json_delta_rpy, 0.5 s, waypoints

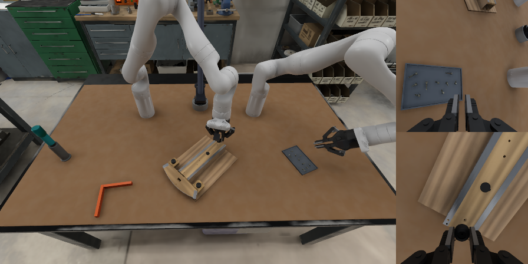R 352 79 117, -1 3 -100, -28 -96 -3, 21. L 413 523 136, -34 -57 -75, -79 -26 56, 8. Camera 878 -33 772, -65 1 -76, 2 100 0

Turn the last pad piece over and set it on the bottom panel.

{"right": {"position": {"x": -4.1, "y": 0.2, "z": -29.3}, "rotation": {"roll": -2.2, "pitch": -0.2, "yaw": 0.5}, "grip": 0.20}, "left": {"position": {"x": -30.7, "y": 111.7, "z": -23.5}, "rotation": {"roll": 18.2, "pitch": 4.6, "yaw": -9.2}, "grip": 0.10}}
